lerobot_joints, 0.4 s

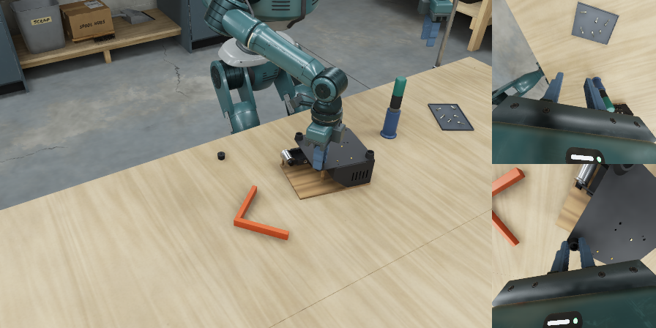R joints 101 27 -124 59 -66 72 -5, 599 -253 102, 0 0 -100, -49 87 0, 20. L joints 91 55 -73 107 96 -107 113, 433 253 242, 1 0 -100, 86 -50 0, 40. Torso joints 338. Base. Camera 1260 -852 794, -67 40 -63, 51 86 0
{"right_j1.pos": 101.4, "right_j2.pos": 27.2, "right_j3.pos": -124.0, "right_j4.pos": 58.9, "right_j5.pos": -65.6, "right_j6.pos": 71.7, "right_j7.pos": -4.8, "right_grip.pos": 18, "left_j1.pos": 90.8, "left_j2.pos": 54.6, "left_j3.pos": -72.9, "left_j4.pos": 107.1, "left_j5.pos": 95.6, "left_j6.pos": -106.8, "left_j7.pos": 113.1, "left_grip.pos": 37, "t1.pos": 337.8, "forward.pos": 0.0, "left.pos": 0.0, "turn_left.pos": 0.0}

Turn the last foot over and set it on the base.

{"right_j1.pos": 101.2, "right_j2.pos": 27.2, "right_j3.pos": -124.0, "right_j4.pos": 58.8, "right_j5.pos": -65.6, "right_j6.pos": 71.7, "right_j7.pos": -4.9, "right_grip.pos": 32, "left_j1.pos": 90.8, "left_j2.pos": 54.6, "left_j3.pos": -72.9, "left_j4.pos": 107.1, "left_j5.pos": 95.6, "left_j6.pos": -106.8, "left_j7.pos": 113.1, "left_grip.pos": 37, "t1.pos": 337.8, "forward.pos": 0.0, "left.pos": -0.2, "turn_left.pos": 0.0}
